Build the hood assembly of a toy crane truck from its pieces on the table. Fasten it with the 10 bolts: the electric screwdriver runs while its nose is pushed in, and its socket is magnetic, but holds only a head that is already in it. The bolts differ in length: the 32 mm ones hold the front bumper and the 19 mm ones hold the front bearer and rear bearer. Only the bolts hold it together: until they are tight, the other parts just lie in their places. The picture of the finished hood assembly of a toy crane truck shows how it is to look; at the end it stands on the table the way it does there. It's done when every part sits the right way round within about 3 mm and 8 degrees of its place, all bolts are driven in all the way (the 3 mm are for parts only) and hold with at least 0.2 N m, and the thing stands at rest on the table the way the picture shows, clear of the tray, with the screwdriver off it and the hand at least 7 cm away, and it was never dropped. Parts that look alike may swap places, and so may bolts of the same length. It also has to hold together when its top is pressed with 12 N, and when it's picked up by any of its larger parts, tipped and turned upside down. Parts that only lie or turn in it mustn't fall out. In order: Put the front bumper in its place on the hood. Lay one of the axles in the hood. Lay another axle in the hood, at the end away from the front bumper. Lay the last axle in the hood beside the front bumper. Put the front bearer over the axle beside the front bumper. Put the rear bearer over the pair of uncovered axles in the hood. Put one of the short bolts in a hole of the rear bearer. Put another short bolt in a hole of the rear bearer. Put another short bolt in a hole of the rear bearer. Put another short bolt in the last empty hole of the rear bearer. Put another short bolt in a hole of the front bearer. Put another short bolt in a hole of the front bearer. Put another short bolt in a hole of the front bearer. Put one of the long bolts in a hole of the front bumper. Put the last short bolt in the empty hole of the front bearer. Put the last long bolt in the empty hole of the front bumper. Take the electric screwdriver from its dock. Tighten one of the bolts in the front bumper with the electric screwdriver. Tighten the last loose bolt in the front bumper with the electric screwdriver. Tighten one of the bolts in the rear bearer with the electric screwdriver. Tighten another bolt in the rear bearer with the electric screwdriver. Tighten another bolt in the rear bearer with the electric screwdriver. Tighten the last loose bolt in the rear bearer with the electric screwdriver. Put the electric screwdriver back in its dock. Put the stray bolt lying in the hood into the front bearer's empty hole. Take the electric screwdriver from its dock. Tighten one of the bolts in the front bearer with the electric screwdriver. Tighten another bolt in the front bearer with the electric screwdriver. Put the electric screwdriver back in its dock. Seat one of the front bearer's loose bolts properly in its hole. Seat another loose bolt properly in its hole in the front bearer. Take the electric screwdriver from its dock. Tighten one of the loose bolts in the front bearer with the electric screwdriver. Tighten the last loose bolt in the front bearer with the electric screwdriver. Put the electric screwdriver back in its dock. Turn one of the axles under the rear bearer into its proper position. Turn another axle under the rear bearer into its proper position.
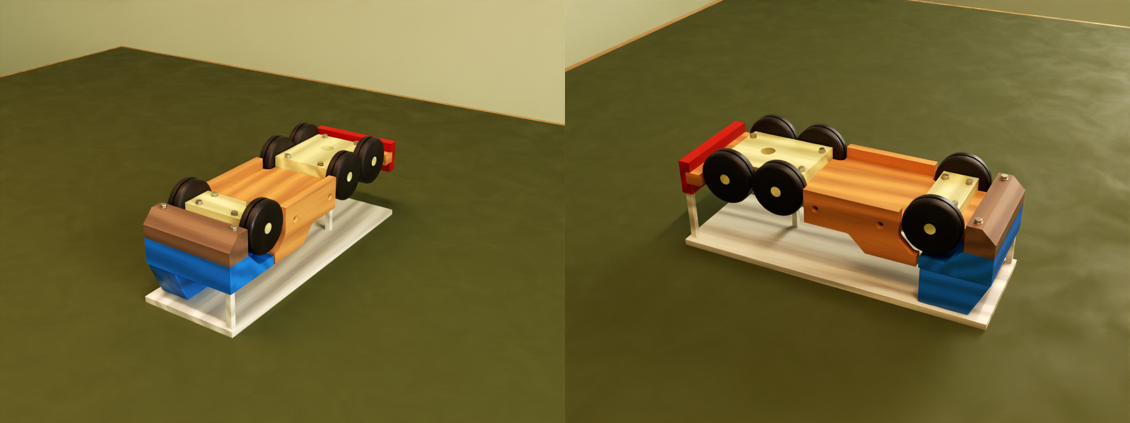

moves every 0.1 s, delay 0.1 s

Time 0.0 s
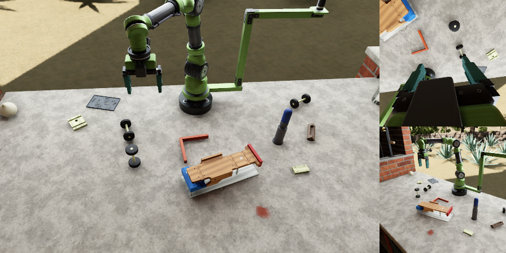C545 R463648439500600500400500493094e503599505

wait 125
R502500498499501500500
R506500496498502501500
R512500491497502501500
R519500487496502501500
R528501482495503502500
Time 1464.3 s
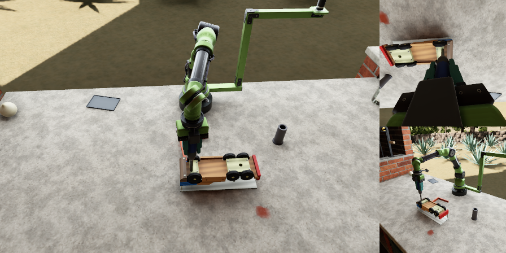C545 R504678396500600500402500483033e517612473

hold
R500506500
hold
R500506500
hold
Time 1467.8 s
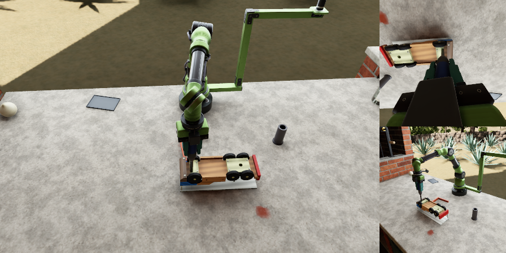C545 R504679396500600500402500483033e511611473

R500507500
hold
hold
R500506500
hold
hold
R500507500
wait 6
R500505500
R500502500
R500499500500499500500
R500498500500496500500
R500498501500496500500
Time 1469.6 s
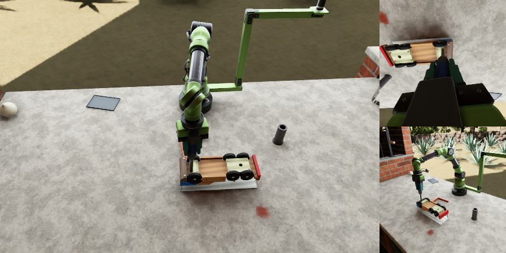C545 R504678396500600500402500482033e511611473

R500498501
R500496500500502500500
R500495500500505500500
R500495500500503500500
R500497500500498500500
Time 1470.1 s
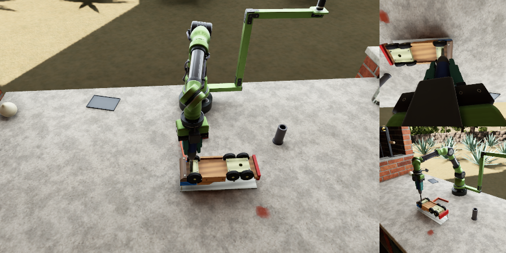C545 R504677396500600500402500482033e511611473

R500498500500496500500
hold
hold
hold
hold
hold
R500499500
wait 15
R500496500500501500500
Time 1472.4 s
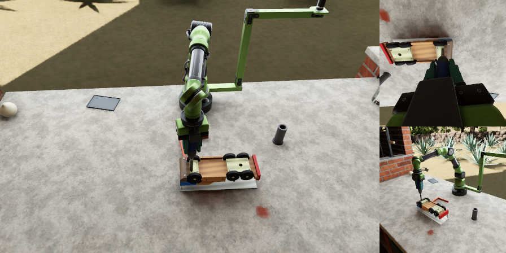C545 R504677396500600500402500479033e511611473

R500492501500502500500
R500490507500502500500
R499491514500502500500
R499494520
R499497523
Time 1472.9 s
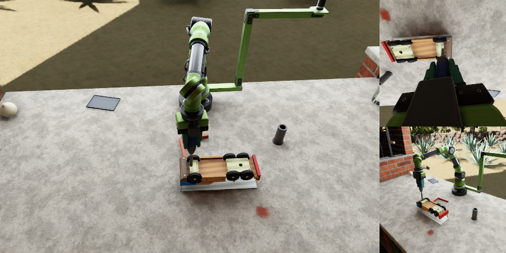C545 R503673401500600499402500483033e511608479

R500502517
R500505509
R500504503
hold
hold
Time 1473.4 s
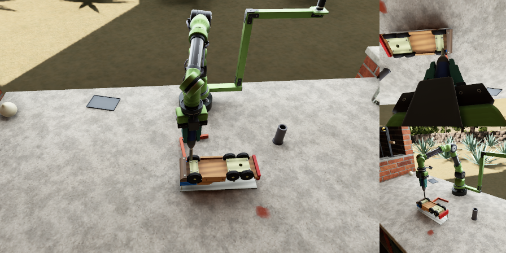C545 R503674406500600500402500483033e511606483

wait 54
R500500500
R500503499
R500505499
R500506499
R500506500
R500508500
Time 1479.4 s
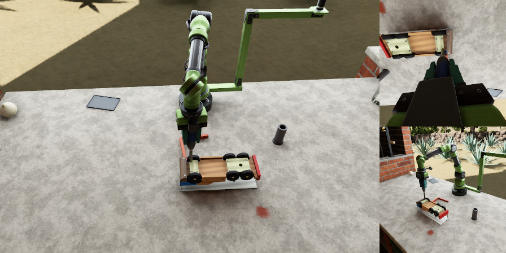C545 R503676406500600500402500483033e511606482

hold
hold
hold
R502505500
R502506500
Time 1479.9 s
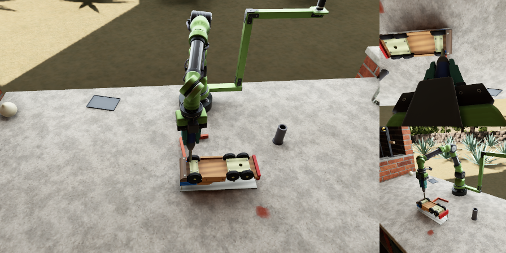C545 R503677406499600500402500483033e511606482

hold
hold
R500505500
R500506500
hold
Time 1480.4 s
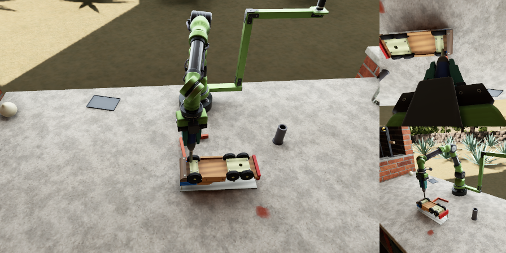C545 R503678406500600500402500482033e511606482

hold
R500506500
hold
hold
R500506500
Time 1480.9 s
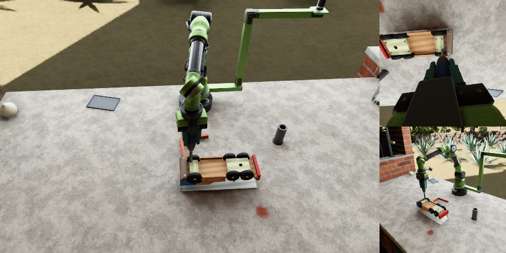C545 R503678406500600500402500483033e511606482

hold
hold
R500506500
hold
R500506500
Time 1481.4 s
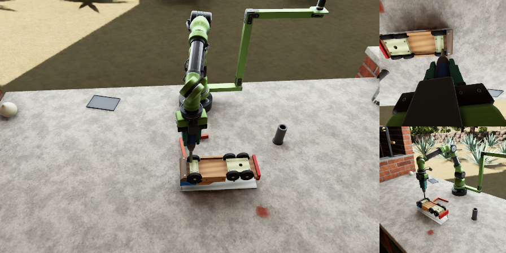C545 R503678406500600500402500483033e511606482

hold
R500506500
hold
hold
R500506500
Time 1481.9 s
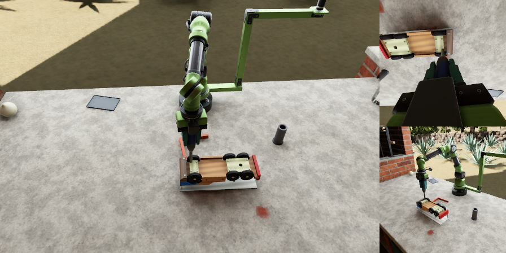C545 R503678406500600500402500482033e511606482

hold
R500506500
hold
R500506500
hold
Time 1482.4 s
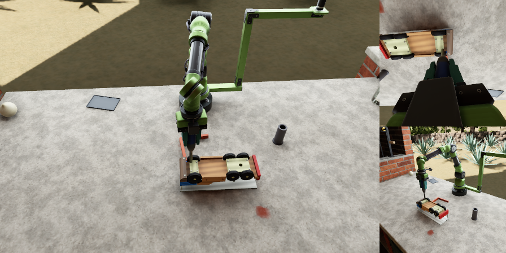C545 R503678406500600500402500482033e511606482

R500506500
hold
R500506500
hold
hold
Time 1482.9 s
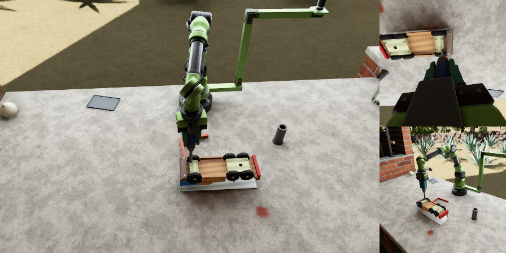C545 R503679406500600500402500482033e511606482

R500506500
hold
R500506500
hold
R500506500
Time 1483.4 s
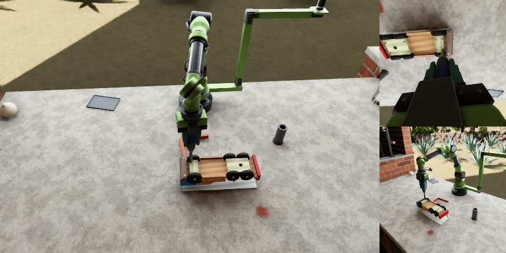C545 R503679406500600500402500482033e511606482

hold
R500507500
hold
R500506500
hold
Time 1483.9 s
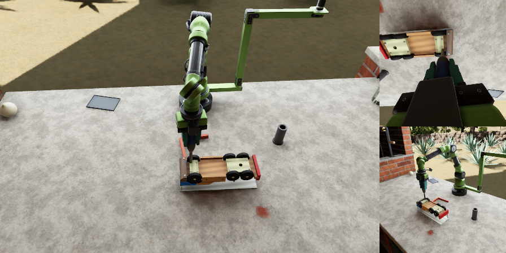C545 R503679406500600500402500482033e511606482

hold
R500506500
hold
R500506500
hold
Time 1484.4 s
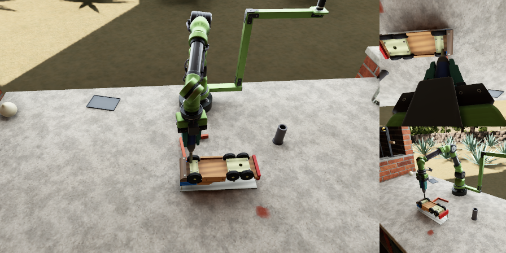C545 R503679406500600500402500482033e511606482

hold
R500506500
hold
hold
hold
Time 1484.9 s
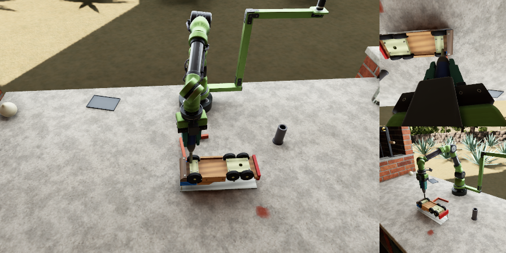C545 R503679406500600500402500482033e511606482

hold
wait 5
Re492500500
hold
hold
hold
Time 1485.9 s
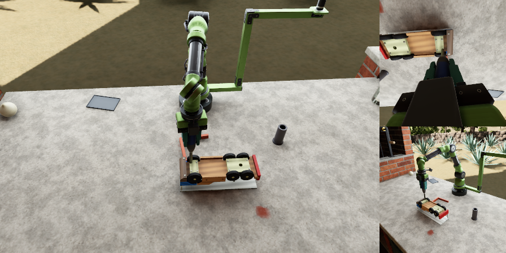C545 R503679406500600500402500482033e509606482

R500505500
R500502500
R500499500
R500497500500498500500
R500497500499496500500
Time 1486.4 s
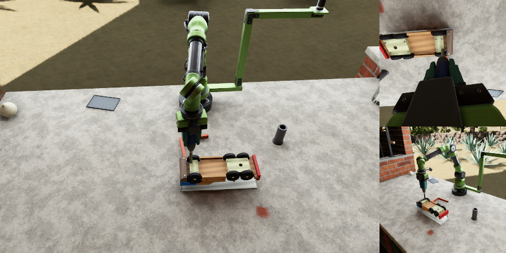C545 R503678406500600500402500482033e509606482

R500497500
R500495500500500500500
R500494499500504500500
R500496500500505500500
R500497500500500500500
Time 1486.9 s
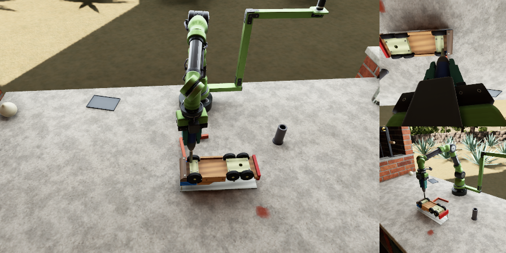C545 R503677406500600500401500483033e509606483

R500497500500496500500
hold
hold
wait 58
R500496500
R500492500
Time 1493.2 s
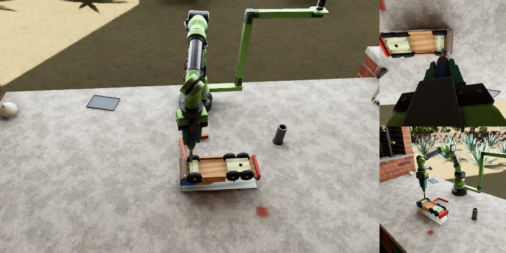C545 R503676406500600500402500480033e509606483

R505487501500497500500
R511485503500495500500
R525489508500492500500
R538496512500490500500
R546500515500489500500
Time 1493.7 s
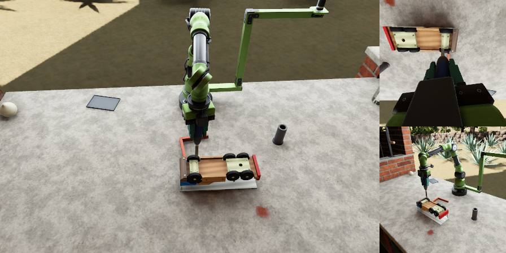C545 R513671409500600500405500469033e511604487

R548500517500490500500
R549499518500491500500
R549499519501491499500
R548500519501491499500
R547500520500491500500
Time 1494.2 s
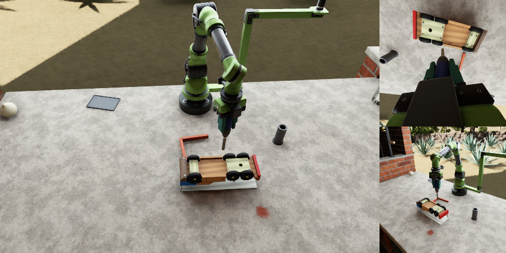C545 R537671418500600500411500454033e515602491

R547499521500491500500
R547500522500492500500
R547500523500492500500
R547500524500491500500
R547500524500491499500
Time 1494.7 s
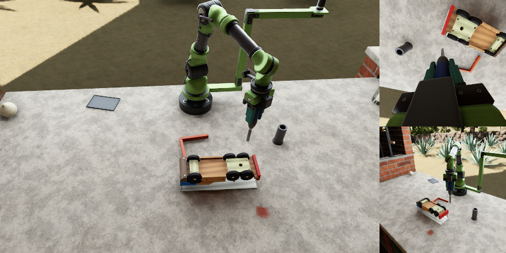C545 R565671431499600500421499439033e521602494

R546500525500491499500
R545500526500491500500
R544501527500491500500
R543502527500491500500
R542502527500490499500
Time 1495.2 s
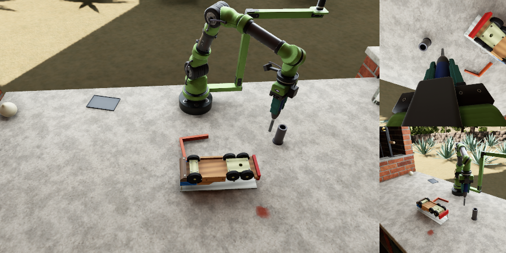C545 R589672444500600499432499427033e528604493

R537505525501489499500
R530507521501489500500
R519513513500493500500
R508520505
R501524501
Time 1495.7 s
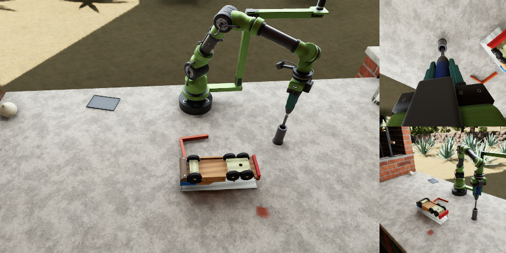C545 R602677453500600500443500418033e535607491

R499524500
R499523499
R499523499
R500524499
R500524500
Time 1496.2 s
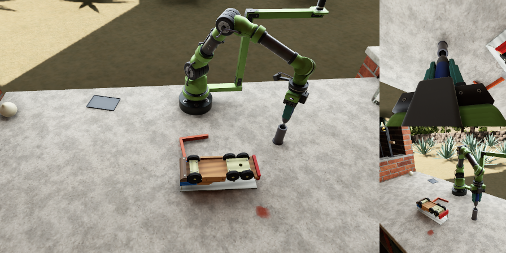C545 R602691453500600500443500418033e536608489

R500519501
R500513500
R500506500
hold
R500499500
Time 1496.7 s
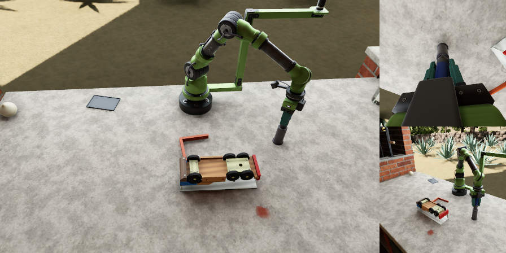C545 R602698453500600500443500418033e538610486

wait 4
R500500500
R500502500
hold
R500502500
R500502500
R500502501
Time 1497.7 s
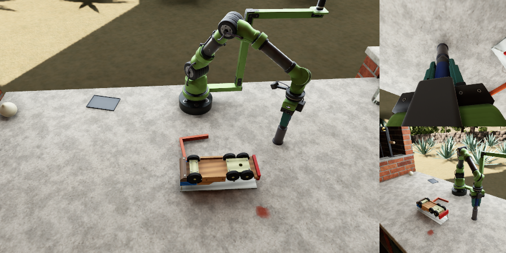C545 R602700453500600500443500418033e539610486

R500501500
R500502500
R500503500
R500499500
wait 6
R500500500500500500523
hold
hold
hold
hold
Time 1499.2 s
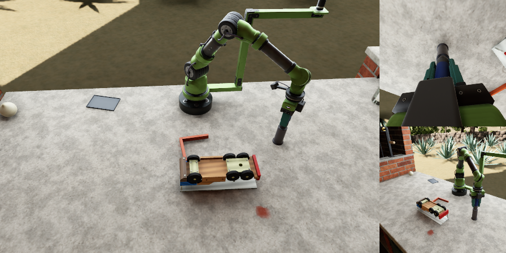C545 R602700453500600500443500418047e539610486

hold
hold
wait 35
R500497500
R500493500
R500484500
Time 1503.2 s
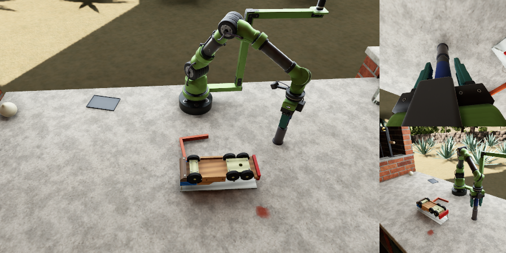C545 R602698453500600500443500418056e538610486

R500476500
R500468500
R500463500
R499461498500505499500
R498464494501511499500
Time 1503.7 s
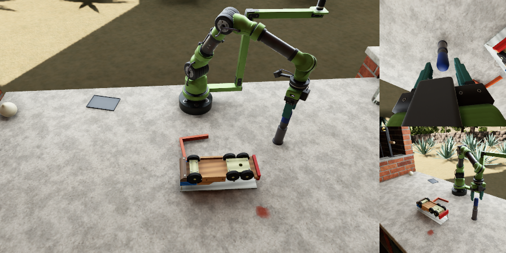C545 R602681453501600500441500419056e535607490

R492472483501520498500
R486482470502529496464
R480490461503532495500
R476495457503532496500
R475499456504531496500
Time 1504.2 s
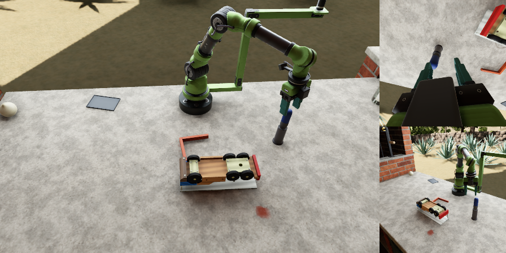C545 R594672437508600502410508457042e531607488

R475502456504530496500
R474504456504528497500
R473505456504527497500
R472507456504527497500
R471509458505527497500
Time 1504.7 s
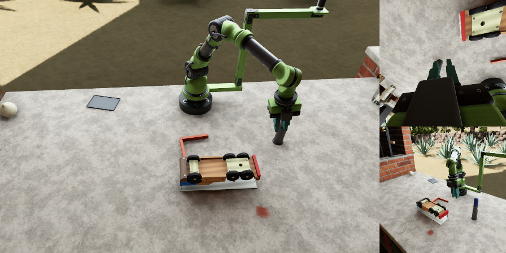C545 R579674414515599504402515510020e530612477

R471512460505526497500
R472514460505525497500
R471517461506525498500
R471519462506525498500
R472521463506524497500
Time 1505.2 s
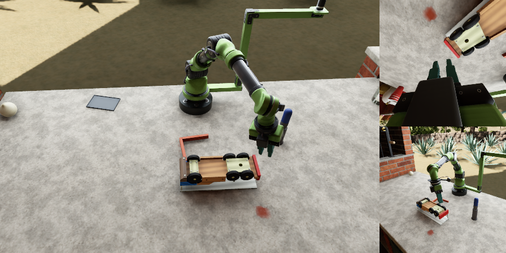C545 R564682392522597506418515555020e527622463

R472524465506523498500
R473528467507523498500
R475532469507523498500
R476536472506522498500
R478539476506520498500
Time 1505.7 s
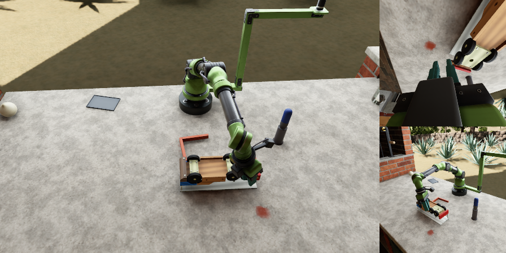C545 R551696377528596508446509584020e523637451

R482542480506518499500
R487544485505516499500
R492540490504513499500
R496533494503509499500
R498524497502506500500
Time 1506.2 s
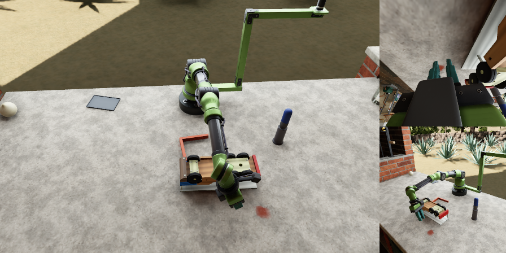C545 R544719368533594508474500597020e518659441

R499515499501503500500
R500508500
R500503500500501500500
hold
hold
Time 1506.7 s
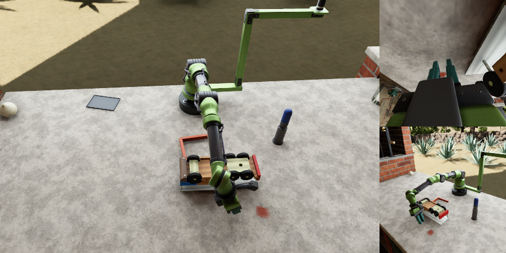C545 R543723368533594508478499597020e518660441

hold
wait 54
R499500499
R495500499
R489500499
R481500499
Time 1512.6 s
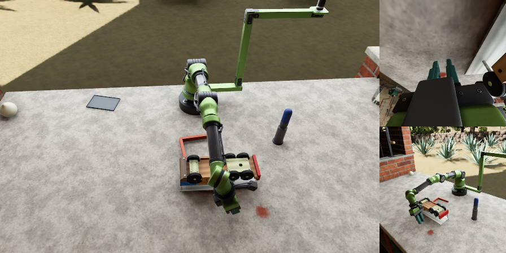C545 R542723368533594508478499597020e517661440

R475500498
R470500498
R467500499
R466500499
R466500499
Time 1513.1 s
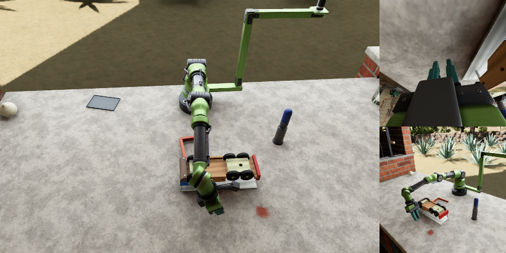C545 R525723367533594508478500597020e509662440

R466500498
R467500499
R474500500
R486500500
hold
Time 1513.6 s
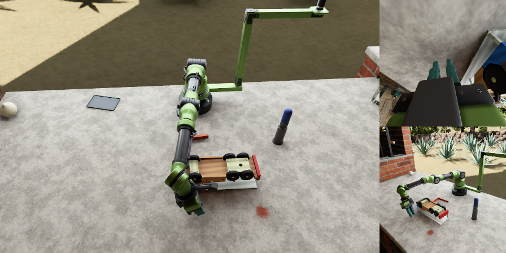C545 R511723367533594508478500597020e502668439

hold
hold
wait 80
R500499500
R501495501
R503490502
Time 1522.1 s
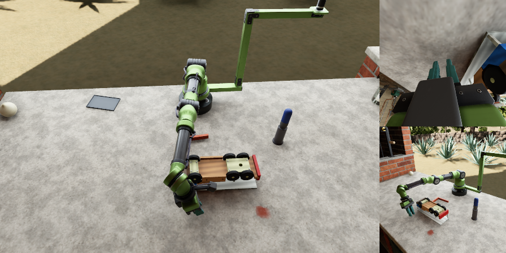C545 R511723367533594508478499597020e501670439

R505482502
R506475503
R507471504499499500500
R511471504497496501500
R519476500491487504500
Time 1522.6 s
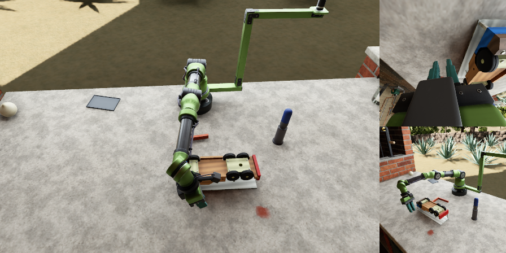C545 R515710368533594507475501597020e504654442

R526482496485478507500
R530487497482474509500
R529490499481474510500
R528491502480475509500
R527491506479476509500
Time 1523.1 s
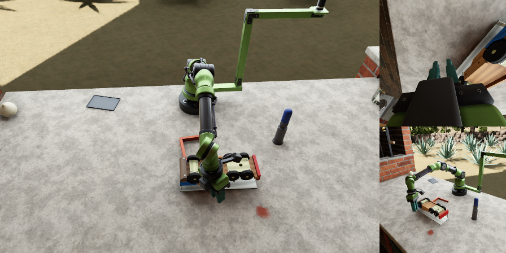C545 R529703368519597487435522572020e515633452

R524491510478477510500
R521491515477478511500e505461537
R517492522476479512500
R513492528476480513500
R507494535477482515500
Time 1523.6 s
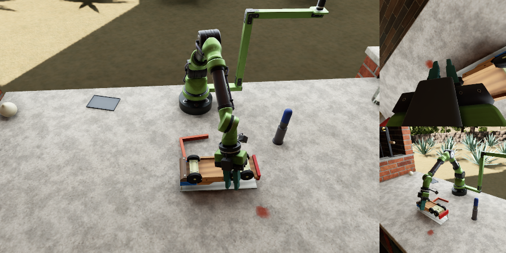C545 R540698377511587452408527528020e519612473

R501496537479484516500
R498499532484488512500
R496502525490493508500
R495503521492495507500
R496503521492495507500
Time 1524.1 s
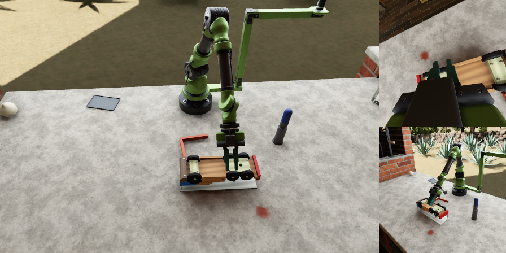C545 R539697392506573432401513505020e525605489

R495504523492494508500
R494505522493495508500e521502520
R495504516494497506500e510500512
R496503510496498504500
hold
